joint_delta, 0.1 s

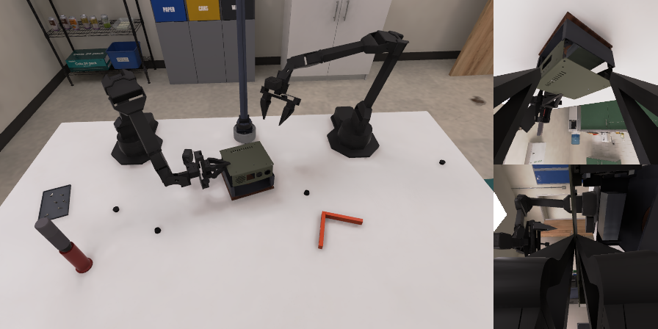R joints 36 28 117 103 81 122, 291 -65 120, -33 94 0, 4 1 -100, 1. L joints 93 -10 115 -34 59 69, 137 104 190, 46 -34 -82, 60 80 1, 66. Camera 974 6 810, -70 0 -71, 2 100 -2

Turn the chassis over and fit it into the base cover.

R500506497498496512499 L500500500500500500499
